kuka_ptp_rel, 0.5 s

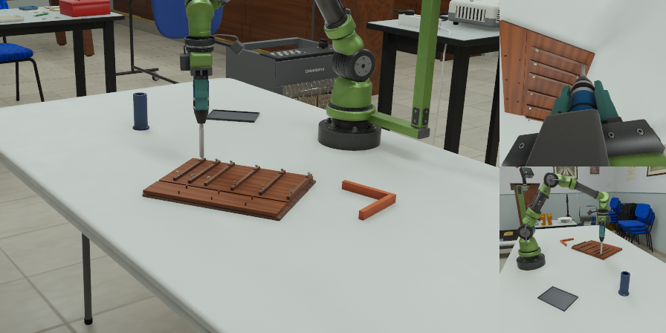R joints 8 26 6 87 -25 79 4, 455 -29 165, -1 0 -100, -47 -88 0, 38. Camera 1341 1396 598, -55 -76 -33, -81 58 2

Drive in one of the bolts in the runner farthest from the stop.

PTP_REL {A1 -4.45, A2 -0.43, A3 -6.56, A4 0.47, A5 3.83, A6 -0.46, A7 41.83}
GRIP(0.0)
